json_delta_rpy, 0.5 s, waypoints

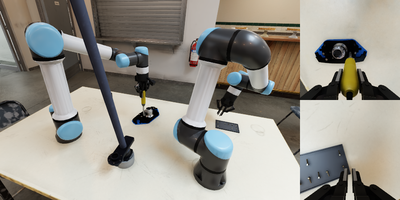R 526 -470 87, -22 30 -93, 29 93 23, 8. L 378 43 211, 1 -2 -100, -94 34 -1, 29. Camera -506 -309 682, 83 28 -48, 33 -94 1

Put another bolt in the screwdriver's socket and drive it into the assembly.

{"right": {"position": {"x": 2.7, "y": -83.0, "z": -23.2}, "rotation": {"roll": -15.7, "pitch": -11.5, "yaw": 13.2}, "grip": 0.11}, "left": {"position": {"x": -0.1, "y": 0.0, "z": 1.1}, "grip": 0.23}}
